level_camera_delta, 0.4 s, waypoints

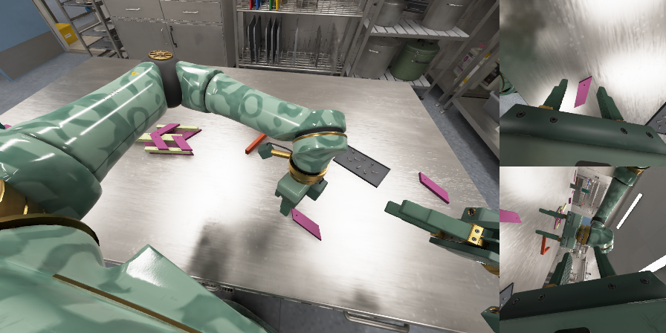R 238 277 131, -86 0 51, -26 -87 -43, 42. L 103 412 216, -1 100 0, 68 1 73, 56. Base. Head 31 52. Camera 484, 0 79 62, 100 0 0

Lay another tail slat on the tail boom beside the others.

R500500500500500500500 L539511476500498500500 E499500
